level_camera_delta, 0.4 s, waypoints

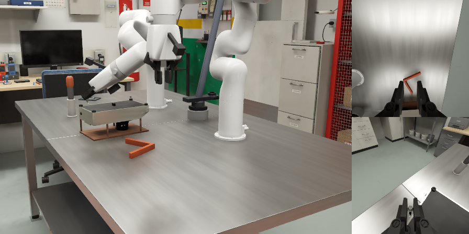R -335 253 1437, -78 58 23, 25 -4 97, 11. L -37 148 1153, 0 100 0, -87 0 -50, 25. Camera 439, 0 23 97, 100 0 0

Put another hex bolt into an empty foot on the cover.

R524517488501500503496 L500500500500500500500
